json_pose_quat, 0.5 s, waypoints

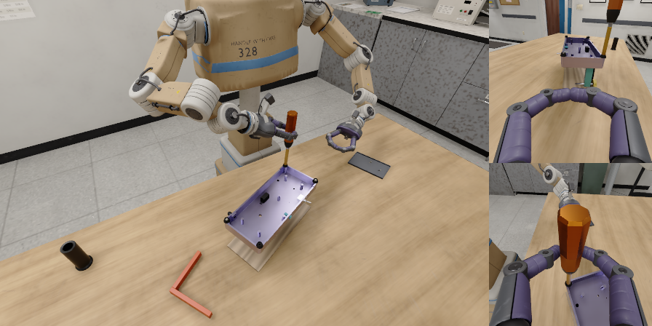R 443 -119 293, -1 89 -46, 100 1 0, 22, tips 0 -19 145, 0 20 146. L 474 83 157, 33 -93 -15, -94 -34 8, 0, tips 0 6 130, 0 -6 131. Base. Camera 911 -528 717, -65 35 -68, 49 87 -2
{"right": {"position": [0.443, -0.119, 0.293], "rotation": [0.370, -0.601, -0.606, -0.367], "gripper": 0.022, "thumb": [0.000, -0.019, 0.145], "index": [0.000, 0.020, 0.146]}, "left": {"position": [0.474, 0.083, 0.157], "rotation": [0.397, 0.637, -0.413, 0.516], "gripper": 0.000, "thumb": [0.000, 0.006, 0.130], "index": [0.000, -0.006, 0.131]}, "base": [0.000, 0.000, 0.000]}

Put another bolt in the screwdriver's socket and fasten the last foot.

{"right": {"position": [0.444, -0.119, 0.299], "rotation": [0.369, -0.603, -0.606, -0.364], "gripper": 0.007, "thumb": [0.000, 0.007, 0.133], "index": [0.000, -0.020, 0.122]}, "left": {"rotation": [0.398, 0.637, -0.412, 0.516], "thumb": [0.000, 0.004, 0.129], "index": [0.000, -0.002, 0.128]}}
